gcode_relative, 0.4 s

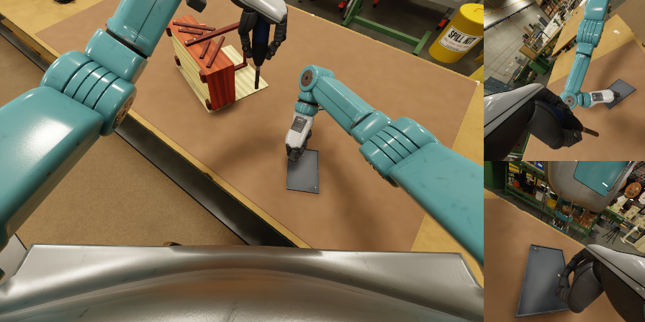R 446 -167 783, -16 -20 -97, -77 63 0, 0, tips 18 41 105, 19 54 107, 7 45 63. L 553 -37 1060, 10 -4 -99, 2 100 -4, 24, tips 19 -17 125, 23 -58 126, 5 -55 125. Base. Camera 128 1 1354, 46 1 -89, 2 -100 0

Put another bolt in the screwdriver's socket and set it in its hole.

T1 G91 G1 X2.0 Y4.4 Z7.4 A-1.2 B2.2 C-5.6 S0.0
T2 G91 G1 X0.0 Y0.0 Z0.0 A0.0 B0.0 C0.0 S9.4
